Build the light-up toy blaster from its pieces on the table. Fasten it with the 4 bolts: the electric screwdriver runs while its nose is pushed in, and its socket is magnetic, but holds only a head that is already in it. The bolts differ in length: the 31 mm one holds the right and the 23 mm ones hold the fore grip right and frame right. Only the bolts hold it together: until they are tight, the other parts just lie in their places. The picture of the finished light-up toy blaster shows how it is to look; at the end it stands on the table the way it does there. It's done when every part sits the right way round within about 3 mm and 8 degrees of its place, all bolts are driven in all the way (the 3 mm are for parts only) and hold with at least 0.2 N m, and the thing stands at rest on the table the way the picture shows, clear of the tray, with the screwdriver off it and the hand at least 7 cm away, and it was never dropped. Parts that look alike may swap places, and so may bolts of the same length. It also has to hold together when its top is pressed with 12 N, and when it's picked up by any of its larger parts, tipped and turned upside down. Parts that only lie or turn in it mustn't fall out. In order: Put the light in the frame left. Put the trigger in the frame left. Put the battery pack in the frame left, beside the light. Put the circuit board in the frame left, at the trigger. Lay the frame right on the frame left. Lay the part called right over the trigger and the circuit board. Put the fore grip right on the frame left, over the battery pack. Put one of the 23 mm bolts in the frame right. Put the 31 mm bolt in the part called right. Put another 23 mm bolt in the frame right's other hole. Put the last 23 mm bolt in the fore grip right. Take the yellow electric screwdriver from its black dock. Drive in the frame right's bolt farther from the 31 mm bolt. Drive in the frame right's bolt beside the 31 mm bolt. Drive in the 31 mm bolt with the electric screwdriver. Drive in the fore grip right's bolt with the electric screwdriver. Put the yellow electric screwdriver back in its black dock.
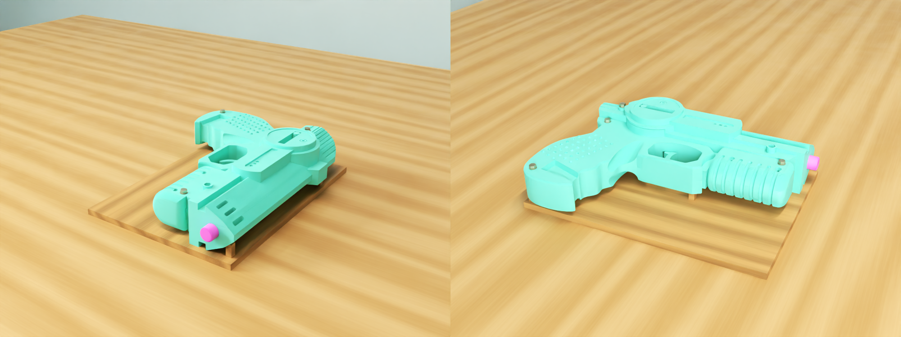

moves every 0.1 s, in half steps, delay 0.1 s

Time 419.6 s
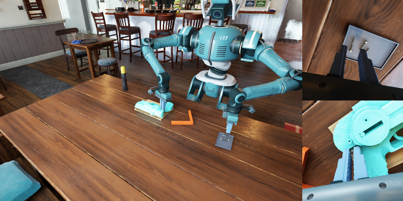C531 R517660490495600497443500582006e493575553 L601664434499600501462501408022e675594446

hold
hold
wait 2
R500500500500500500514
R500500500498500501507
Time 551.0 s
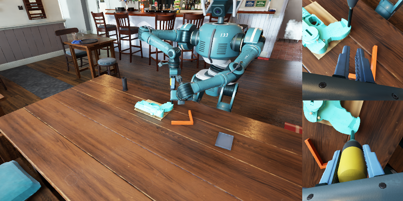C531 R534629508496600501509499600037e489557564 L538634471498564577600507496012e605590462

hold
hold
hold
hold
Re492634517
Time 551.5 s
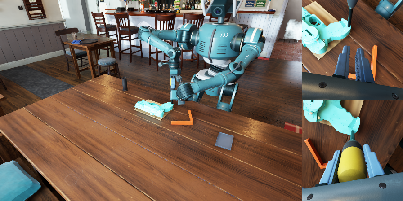C531 R534629508496600501509499600037e489557564 L538634471498564577600507496012e605590462

R498510501
R496504501
R496498501
R500494500500498500500
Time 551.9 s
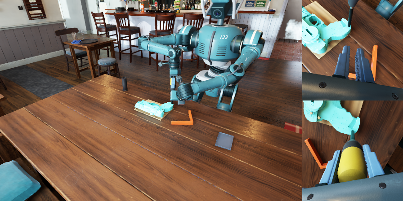C531 R534628508496600501509499600037e488573566 L537634471498564577600507496012e606592461

R500492500
R498490501500496500500
R500488500
hold
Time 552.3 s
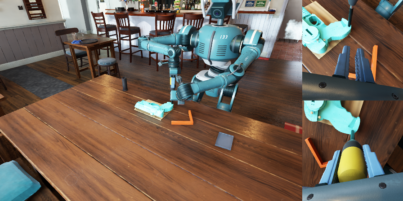C531 R534627508497600501507499600037e488572566 L537635471498564577600507496012e606592462

hold
R500498500500502500500
R501496502
R501494502500500500500
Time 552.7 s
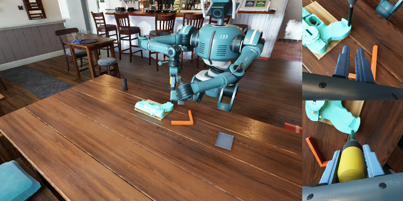C531 R534626508496600501507499600037e488572566 L538634471498564577600507496012e606592462

R500494500500498500500
hold
R500496500
hold
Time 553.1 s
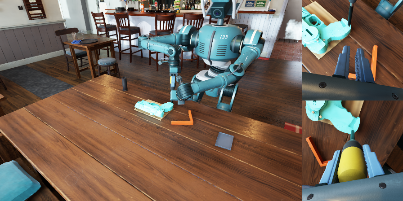C531 R534625508496600501507499600037e488572566 L538634471498564577600507496012e605592462

hold
hold
hold
Re502548499
hold
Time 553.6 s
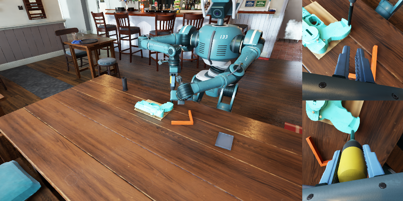C531 R534625508496600501507499600037e488572566 L538634471498564577600507496012e605592462

R500496500
R499486498
R494482493
R485478483
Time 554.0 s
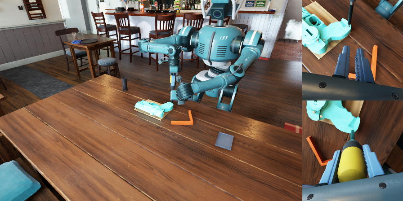C531 R534624508496600501507499600037e488577566 L538634471498564577600507496012e606592461

R473478470
R462480459500502500500
R451486449
R447492442499502502500
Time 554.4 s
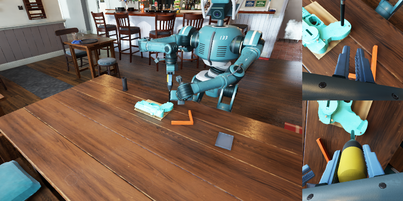C531 R528620501496600501508499600037e489575564 L538634471498564577600507496012e606592461

R450498447499502502500
R459500457
R471502470
R485500481
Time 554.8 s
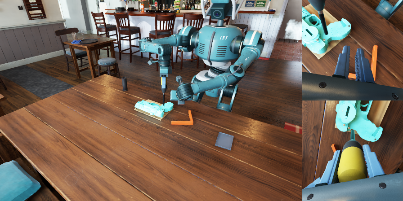C531 R518620490496600501508499600037e490575559 L538635471498564577600507496012e606592461

R494500493
R498498499
hold
R500498500500502500500
hold
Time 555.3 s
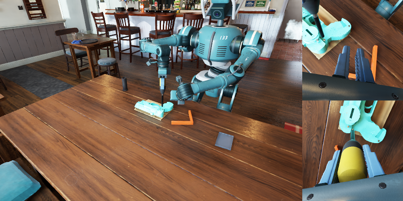C531 R517620489496600501508500600037e491575558 L538635471498564577600507496012e606592461

hold
hold
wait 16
R500502500
R502506499499500498500
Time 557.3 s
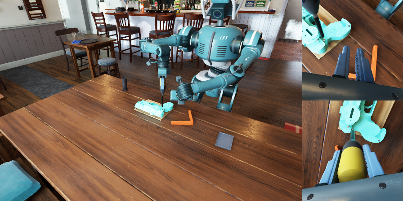C531 R517620489496600501509500600037e491575558 L538635471498564577600507496012e606592461

R502510501
R501512502499500498500
R500514500499500498500
R500512500
